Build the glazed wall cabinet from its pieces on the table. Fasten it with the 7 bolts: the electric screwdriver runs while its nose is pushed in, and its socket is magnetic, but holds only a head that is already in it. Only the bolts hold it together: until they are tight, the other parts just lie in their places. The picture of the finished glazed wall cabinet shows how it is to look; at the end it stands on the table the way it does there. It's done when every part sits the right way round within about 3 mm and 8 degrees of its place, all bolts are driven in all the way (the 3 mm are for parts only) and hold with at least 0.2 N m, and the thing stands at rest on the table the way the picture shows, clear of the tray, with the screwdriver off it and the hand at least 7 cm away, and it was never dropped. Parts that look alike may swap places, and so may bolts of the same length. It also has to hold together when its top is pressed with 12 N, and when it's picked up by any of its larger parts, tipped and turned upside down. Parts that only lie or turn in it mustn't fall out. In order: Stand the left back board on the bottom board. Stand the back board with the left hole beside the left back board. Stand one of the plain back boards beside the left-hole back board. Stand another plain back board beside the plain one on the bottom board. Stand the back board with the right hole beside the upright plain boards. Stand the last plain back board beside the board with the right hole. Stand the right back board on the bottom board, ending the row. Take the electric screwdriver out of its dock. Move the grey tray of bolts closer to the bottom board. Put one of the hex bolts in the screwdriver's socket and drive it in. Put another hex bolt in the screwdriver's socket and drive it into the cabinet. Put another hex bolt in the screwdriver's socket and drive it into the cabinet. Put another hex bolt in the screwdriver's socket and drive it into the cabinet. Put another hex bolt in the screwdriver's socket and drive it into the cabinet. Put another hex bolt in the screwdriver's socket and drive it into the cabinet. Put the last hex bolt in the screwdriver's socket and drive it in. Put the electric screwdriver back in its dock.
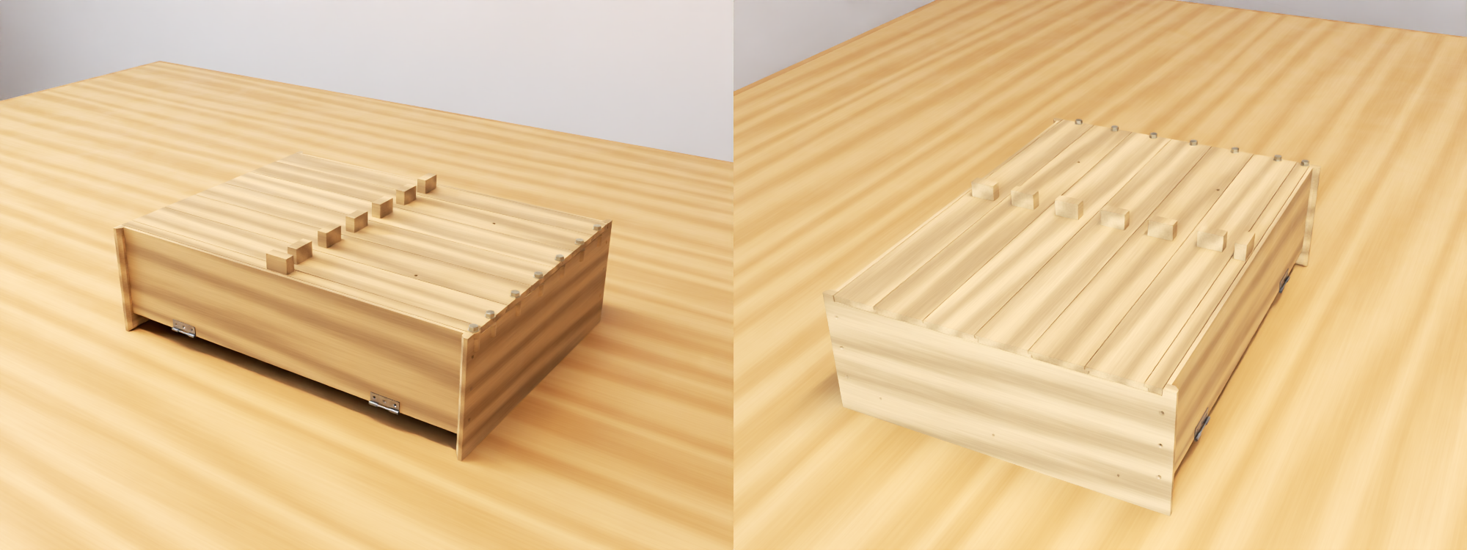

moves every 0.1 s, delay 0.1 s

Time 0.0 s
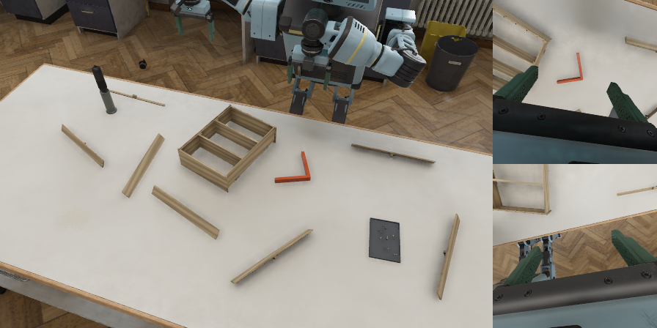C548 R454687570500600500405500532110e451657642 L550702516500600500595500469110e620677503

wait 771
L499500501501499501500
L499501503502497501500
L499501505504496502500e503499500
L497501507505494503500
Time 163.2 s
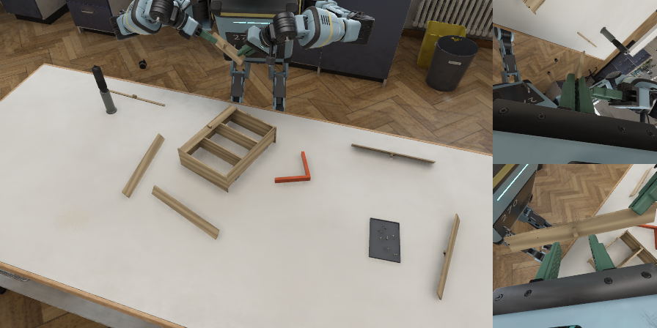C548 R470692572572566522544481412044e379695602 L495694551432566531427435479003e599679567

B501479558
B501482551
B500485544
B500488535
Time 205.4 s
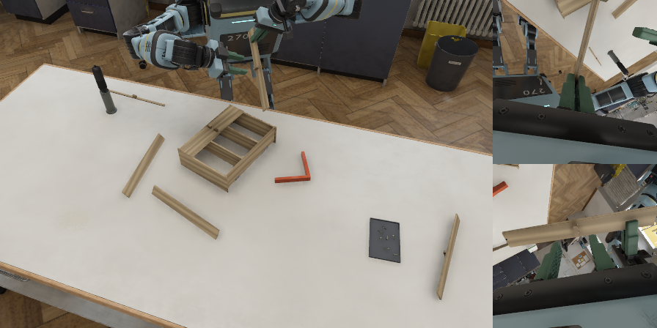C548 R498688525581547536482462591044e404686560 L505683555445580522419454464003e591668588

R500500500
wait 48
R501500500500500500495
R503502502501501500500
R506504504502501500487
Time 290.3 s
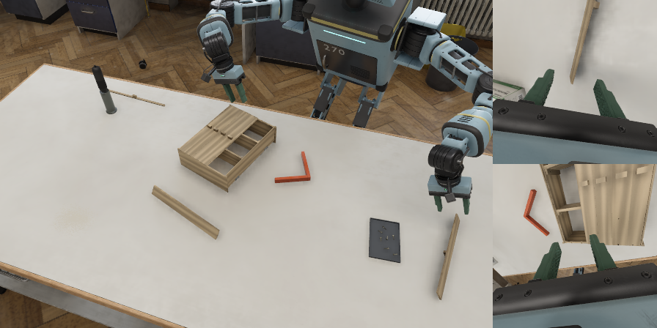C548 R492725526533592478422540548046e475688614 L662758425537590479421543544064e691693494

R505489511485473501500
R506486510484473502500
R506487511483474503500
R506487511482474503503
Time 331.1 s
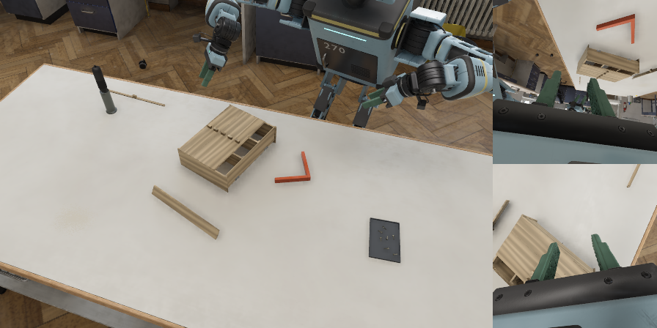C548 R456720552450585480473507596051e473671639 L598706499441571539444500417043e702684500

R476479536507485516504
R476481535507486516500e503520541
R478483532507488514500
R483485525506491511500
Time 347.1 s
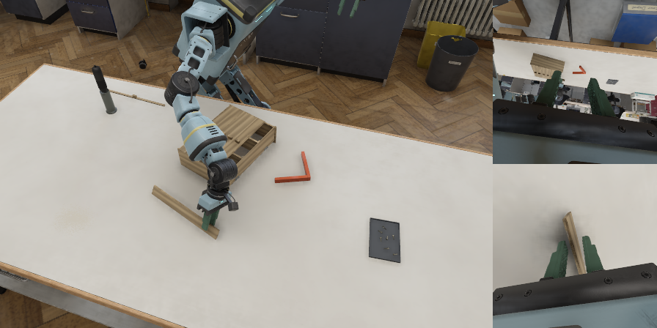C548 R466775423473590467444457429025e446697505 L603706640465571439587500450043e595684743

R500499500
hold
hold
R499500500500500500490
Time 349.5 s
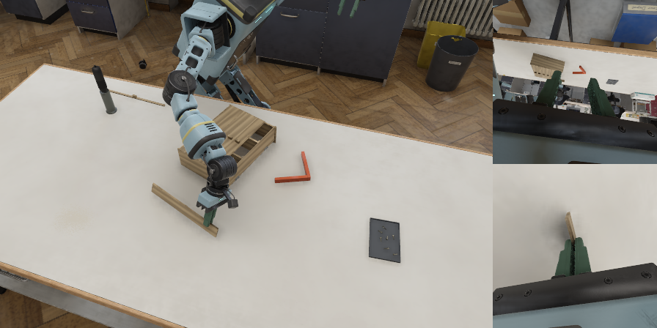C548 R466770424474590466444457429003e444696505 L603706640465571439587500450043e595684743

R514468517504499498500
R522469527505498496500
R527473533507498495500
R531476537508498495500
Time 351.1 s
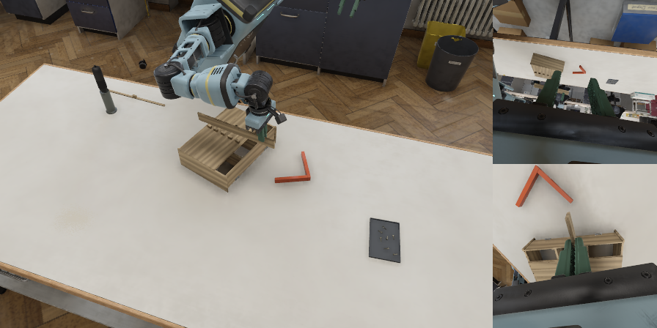C548 R514726480508600505449508414003e440688506 L603706640465571439587500450043e595684743

R535479539508497492500e513487498
R534483538509497493500
R535480537509498492500
R534482537508498492500
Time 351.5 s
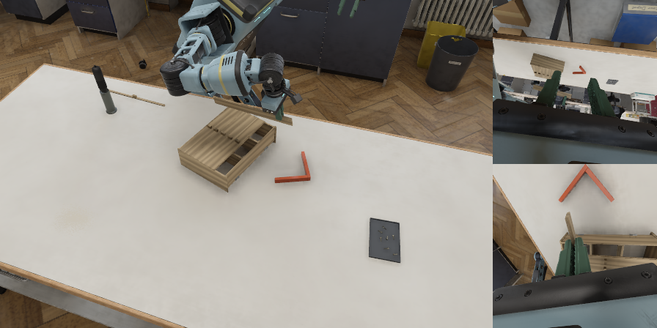C548 R529717496518597517454524414003e447683505 L603706640465571439587500450043e595685743

R534481538508497492500e516490499
R534482538508497492500
R534482539508497492500
R534483539508497491500
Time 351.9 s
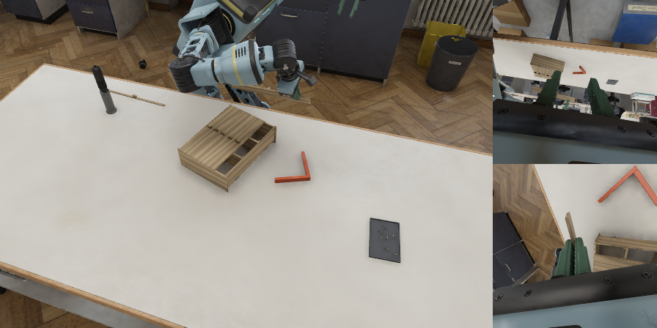C548 R544709513528591529461539416003e455680504 L603706640465571439587500450043e595685743

R533483539507498491500e519492501
R533483539507498491500 L498498497500500499500e501498499
R533482540508498491500e522493501 L495494492500500497500
R535482540508497491500 L491489484500499494500e504488492
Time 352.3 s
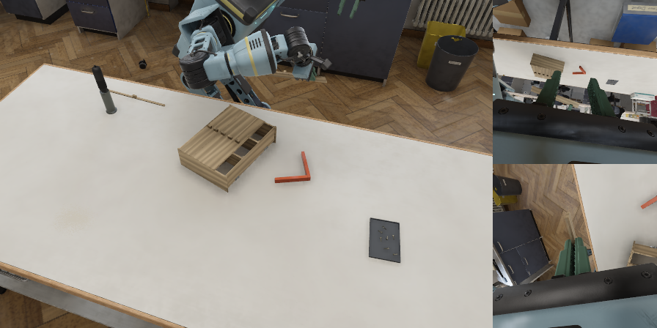C548 R559702530538583540470552420003e463676505 L603706639465571439587500450043e595685743

R535487538508497492500 L486488477500498492500
R535483538508498491500 L483481473500499490500
R534487540508498491500 L482483473501499490500
R534487541507498490500 L481482473500498490500e506478478
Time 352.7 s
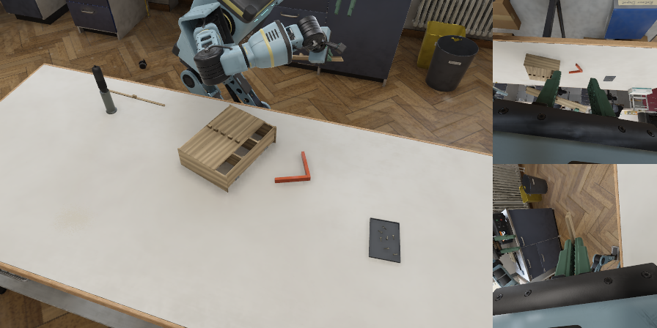C548 R574694548546573551480564426003e475674506 L597700630475575439587490452043e598680737

R534487541507498490500e528497508 L480482472500499490500
R533487540507499491500 L480482471501499489500
R532486537507499491500 L480480468501499488500e503468466
R528489532507499492500 L482482469501499489500
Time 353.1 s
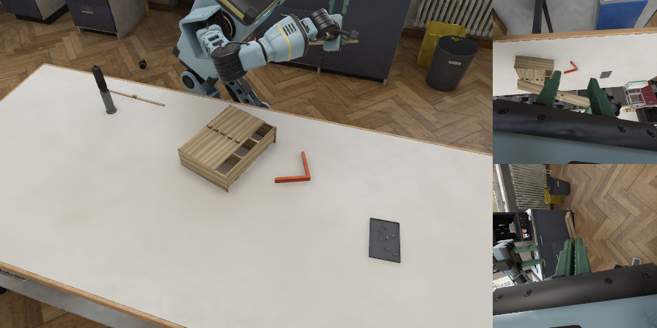C548 R589689566554560559492574433003e488673509 L589692618488579439585476453043e601670725

R523491526505499493500 L485484474501499491500
R518494520504499495500 L489488481500499494500
R514495515503499496500 L491490486500499495500
R510497509 L494493491e500495486
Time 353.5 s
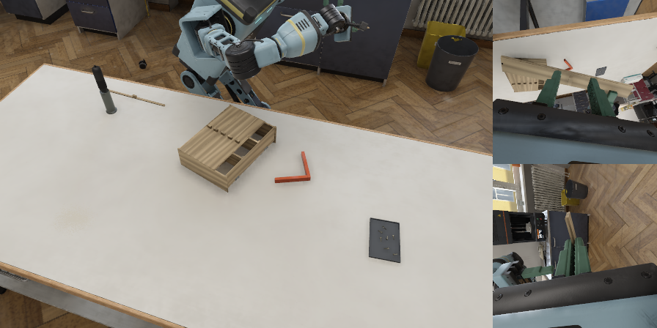C548 R599685578558549565501579439003e498674512 L582685606500580440582465454043e601658712

R506497505501500498500 L496495494500500498500
R503498503 L499498497e502502494
hold
L500500500
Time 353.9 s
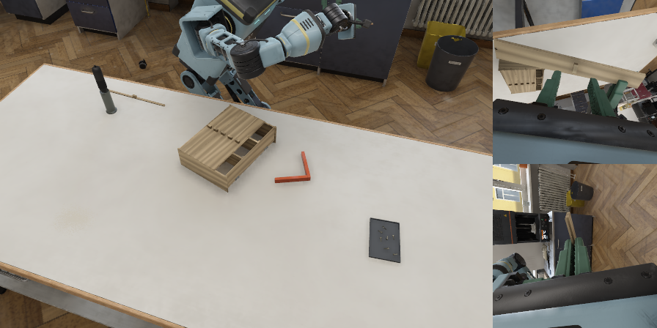C548 R602683581559546566503580440003e501674514 L580683603504580440581463454043e601657708

hold
R500500500
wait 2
B500500499
B501503493
B503507482
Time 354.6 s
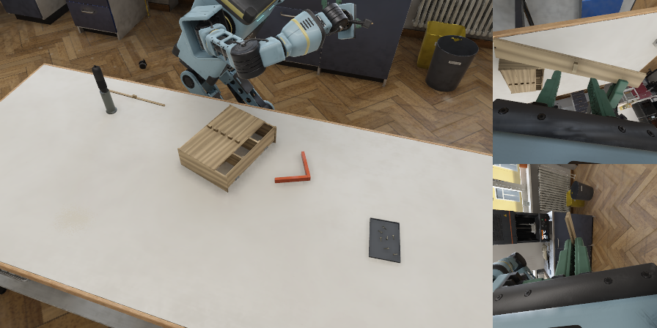C548 R602684581559546566503580440003e501674514 L580683603503580440581463454043e601657707

B505512469
B507516457
B509519447
B510522438
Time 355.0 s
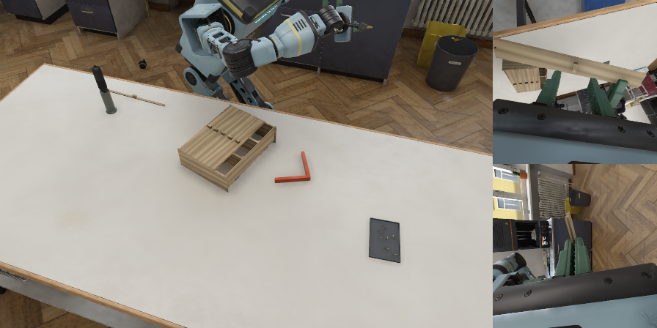C548 R600683574565546560498580440003e493674515 L580683598498580440576463447043e610657700

B511524432
B512526427
B513528425
B513528424
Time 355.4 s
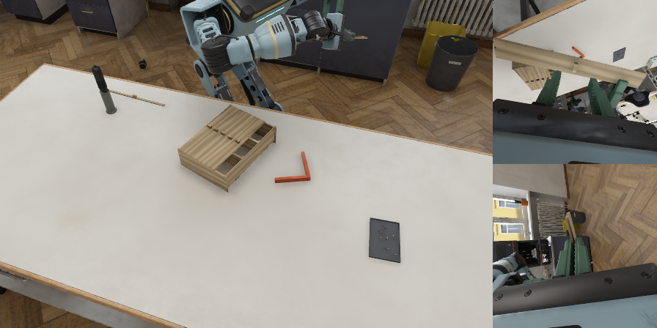C548 R591683557576546546486580442003e475674522 L577683585486580442564463433043e627657679

B513527426
B512525429
B511523434
B510521442
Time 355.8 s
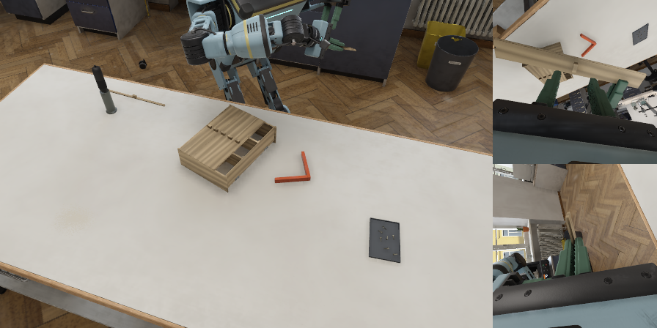C548 R579683542584546528473580447003e458674533 L571683572473580447547463420043e641657652

B508518452
B506514462
L499500500 B504509474
B502504486
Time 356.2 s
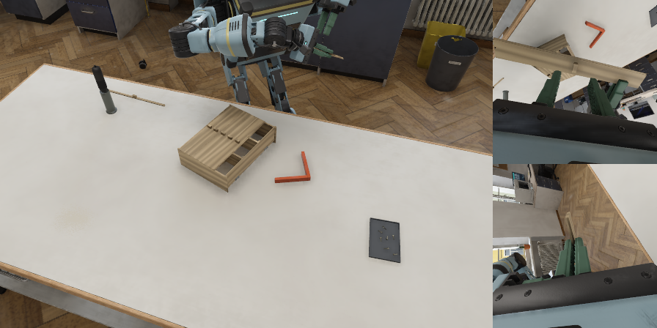C548 R569684533587546515465580451003e447674543 L566683564465580451535463414043e647657632

B501502493
B503503489
B506505477
B510508464
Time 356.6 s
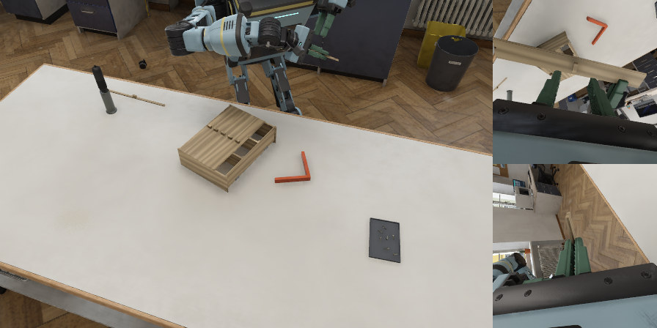C548 R565683531588546511464580453003e445674546 L563683562464580453531463413043e647657627

B514511453
B516514443
B518515435
B520516430
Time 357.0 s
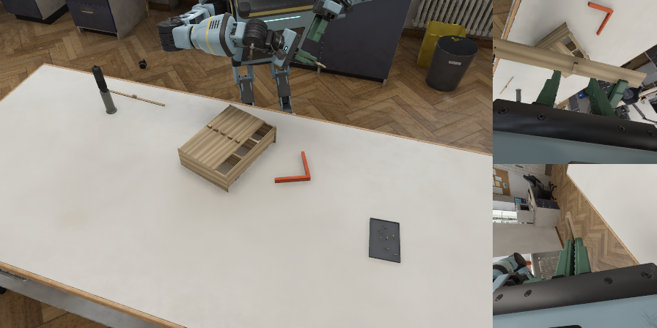C548 R553684521589546499458580458003e436674553 L555683552458580458519463409043e647657606

B521516426
B522517424
B522517425
B521516428
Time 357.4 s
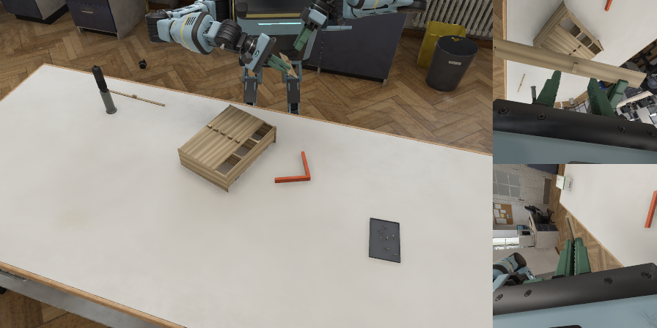C548 R530683511586546479449580469003e423674567 L539683540449580469498463407043e641657572

B519515432
B517513439
B515511448
B512510458
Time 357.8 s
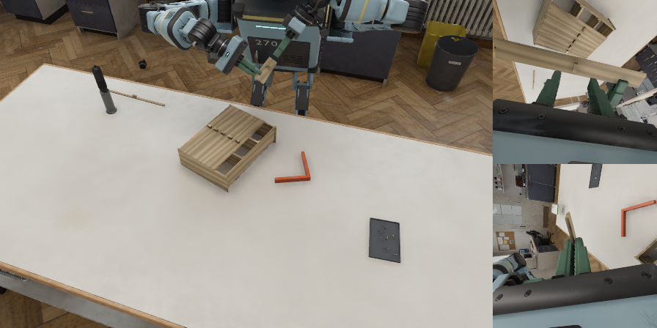C548 R508684505580546462444580480003e414674583 L523683532444580480479463410043e628657542

B508507469
B505504481
hold
hold
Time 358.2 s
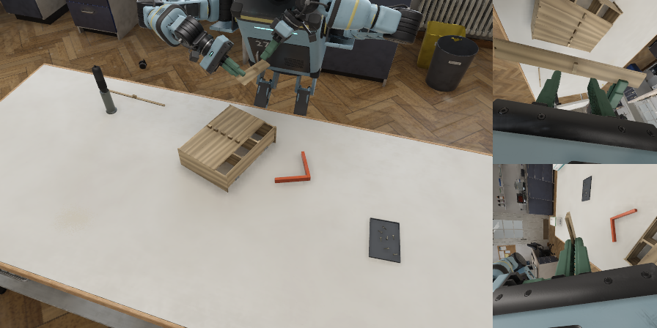C548 R496684504576546454442580486003e411674591 L514683530442580486470463412043e620657529

hold
hold
hold
hold
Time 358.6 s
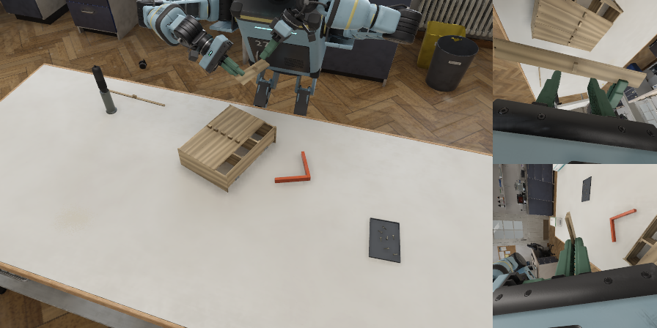C548 R496684504576546454442580486003e411674591 L514683530442580486470463412043e620657529

hold
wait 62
L499501500500500500488
L495507499
L490514497500500500487
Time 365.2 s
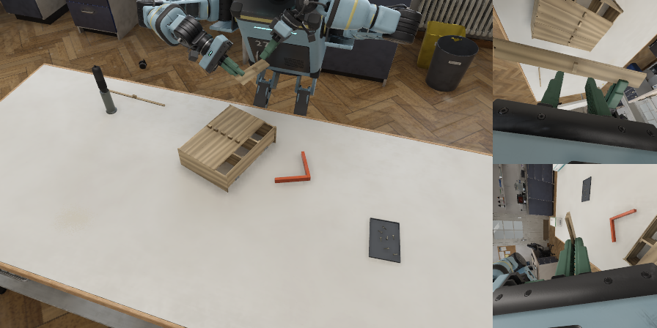C548 R496683504576546454442580486003e411674591 L513683530442580486470463412031e620657529

L488516496
L488516497500501499500
L490514498
L492511498
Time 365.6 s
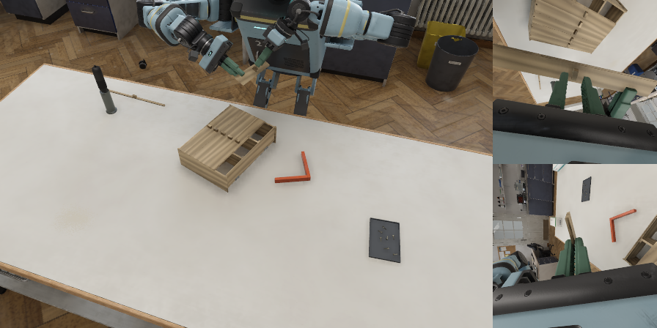C548 R496684504576546454442580486003e411674591 L508690528443581486469463412022e616659527

L494508499
L496505499500500500503
L498503499
L499502499500499500497
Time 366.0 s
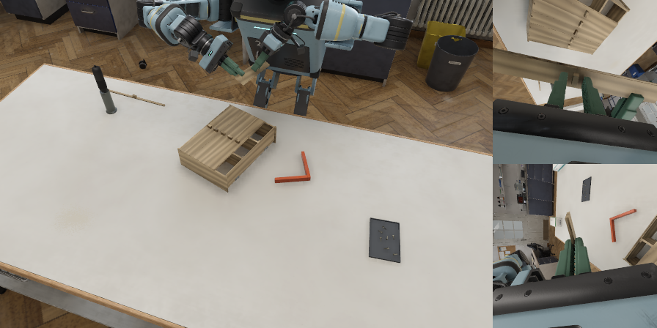C548 R496683504576546454442580486003e411674591 L506693528443581486469463413025e613661525

L499502500
hold
hold
L500500500500501500479
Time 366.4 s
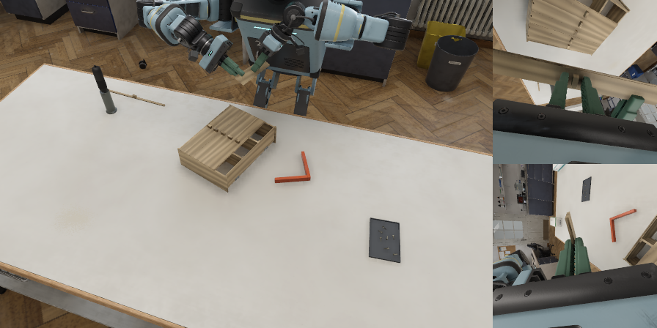C548 R496683504576546454442580486003e411674591 L506694528443581486470463412021e613661525

hold
hold
hold
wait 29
R500500500500500500520
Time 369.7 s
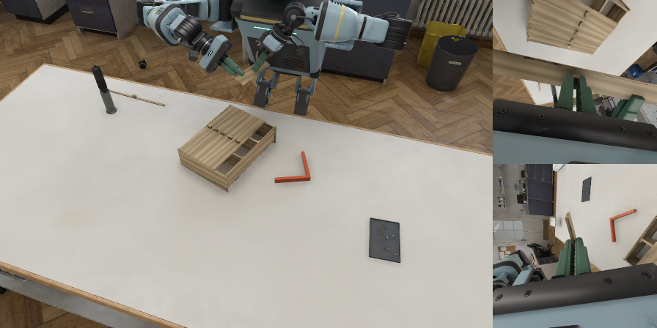C548 R496683504576546454442580486003e411674591 L506694528443581486469463412006e613661525

hold
hold
hold
R498499502
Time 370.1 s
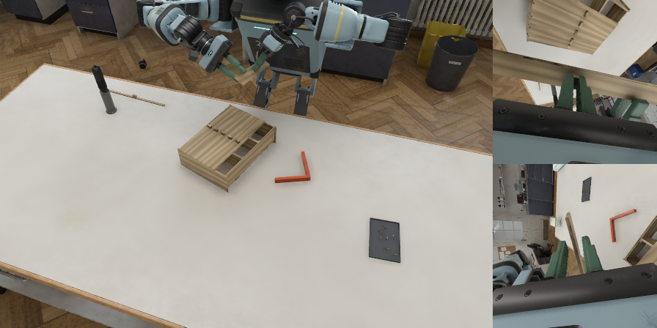C548 R496683504576546454442580486023e411674591 L506694528443581486469463412006e613661525

R491495505
R483491509
R475488514500501501500
R468490520500502503504 L499503498500500499500
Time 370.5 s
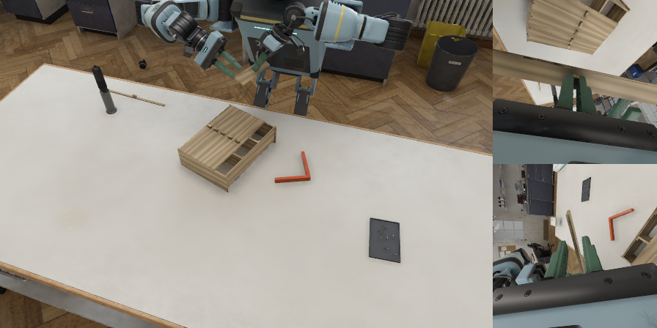C548 R491681507576547454442580486023e409674594 L506694528443581486469463412006e613661525

R463498524499504506500e482495535 L498512492500501495500e493499499
R460507527499507509505 L496522485500502491500
R457512529499509512500 L494532478501503487500
R455514529499509513504 L492539473501505484500
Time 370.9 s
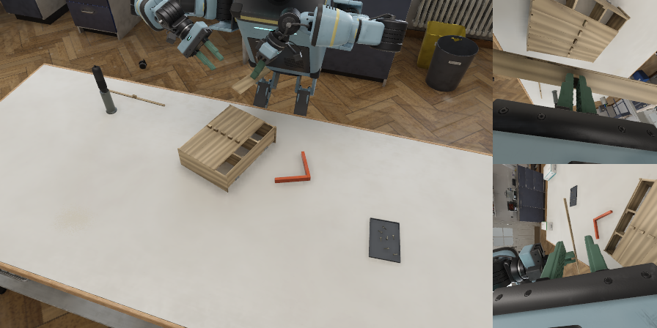C548 R475681518566553447433573490032e401673608 L505701523450586488464467413006e610661524

R455516527499509512500 L491542471502505483500
R455515526500509512504e490505541 L492542472502505482500e462511494
R455513526500508513500 L493541473502505482500
R455512526500508513505 L493539473502505483500
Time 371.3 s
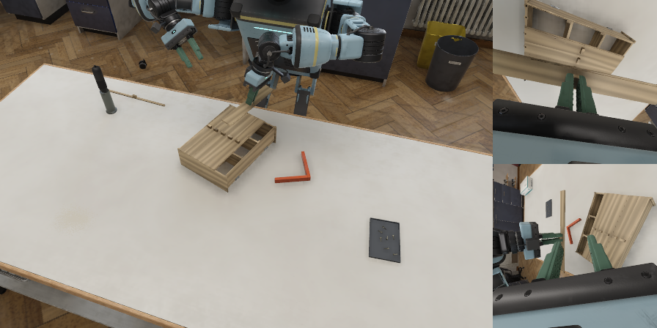C548 R455687530547563438419559499040e395675627 L501719511474596494449482416006e594667520

R455515525500509513500 L493539474502505484500
R455515525500509513504 L494537477502504486500e461517503
R454513527500509512500e499515536 L496532483501503490500
R454511529500509512504 L498525489500502494500
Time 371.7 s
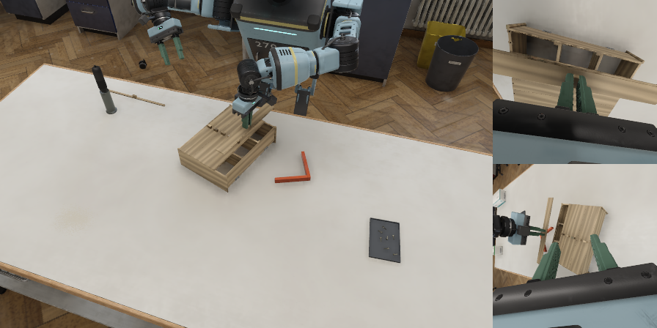C548 R434694541526570433410543510049e393682643 L498736500497600500441498419006e576675520

R456512529500509513500 L499518495500501498500
R456516529501509513504 L500516499
R455514528500508513500 L500508499
R455513528500508513504 L501505500
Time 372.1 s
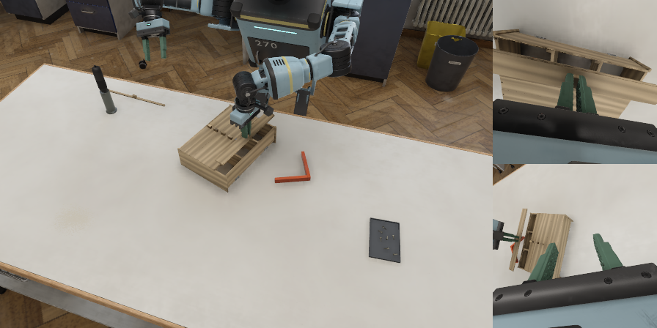C548 R415699554503572431406525523057e394689659 L498744498500600500440500420006e571680521

R456512528501509512500 L500504501
R459510526501508511500e509516524
R468508520501506509500 L500501500
R478506514501505506503 L501500500
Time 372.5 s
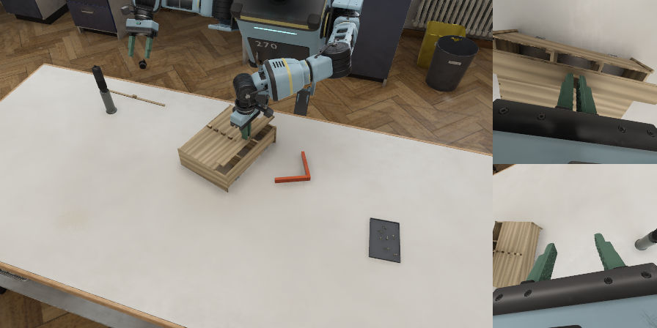C548 R396705566482572432406508534061e398696672 L498745498500600500440500420006e571681520

R486504509500503504500 L500499500
R493503505500502502500
R497501502
hold
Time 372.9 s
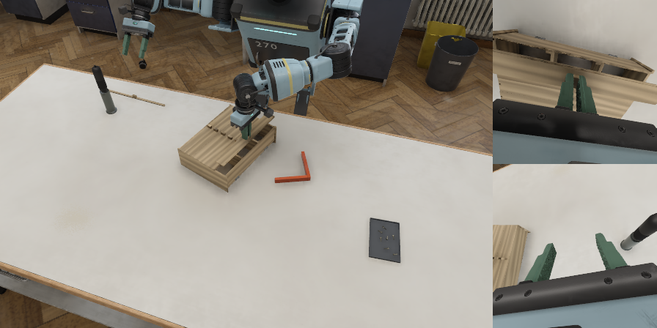C548 R391706569476571434407504538064e400699676 L498745498500600500440500420006e572681520

hold
hold
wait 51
L500505500
L500511500
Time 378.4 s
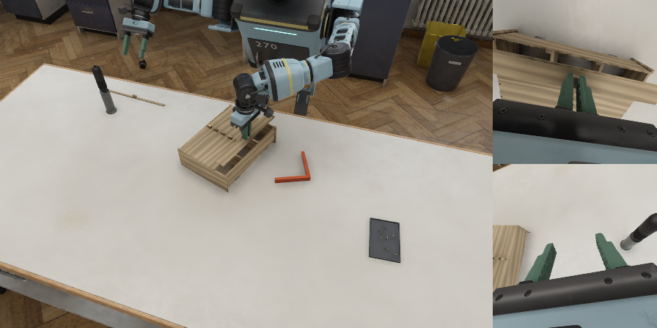C548 R391706569476571434407504538064e400699676 L498745498500600500440500420006e572681520

L499514500
L498514500
L499513500
L499514500500500499500
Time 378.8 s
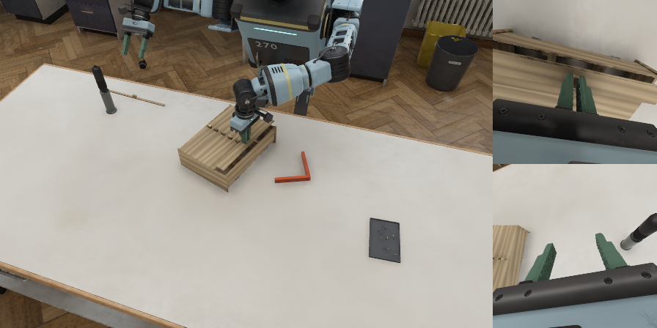C548 R391706569476571434407504538064e400699676 L498751498500600500440500420006e571684520

L499511500
L499507500
L500505500
L500504500
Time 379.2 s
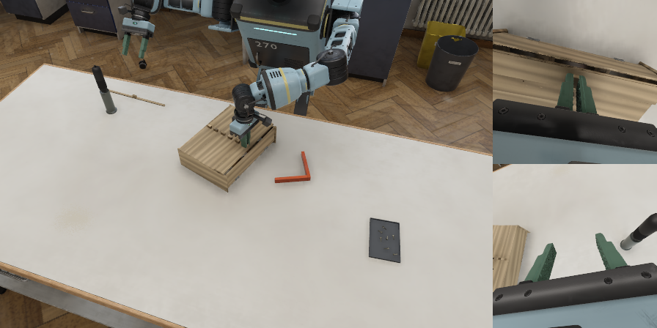C548 R391706569476571434407504538064e400699676 L497755498501600500440501420006e570687520

L500503500
L500502500
hold
L499500501e499496501
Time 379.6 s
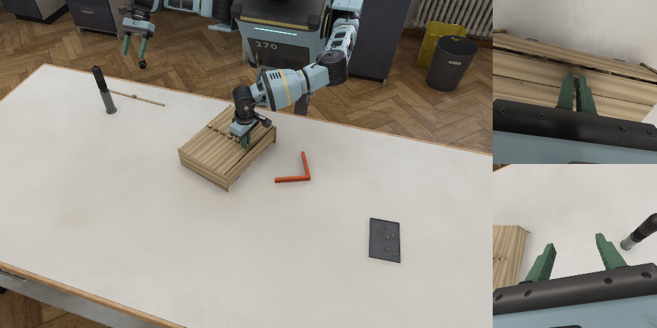C548 R391706569476571434407504538064e400699676 L497757498501600500440500420006e570688520

hold
L498500501
hold
hold
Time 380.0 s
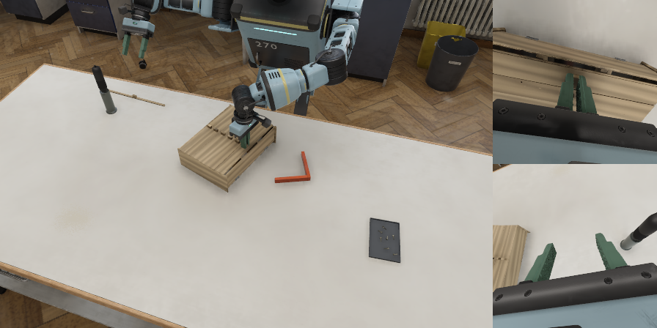C548 R391706569476571434407504538064e400699676 L497757499501600500440500420006e569687520

hold
L500501501
hold
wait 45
L500501500500500500515
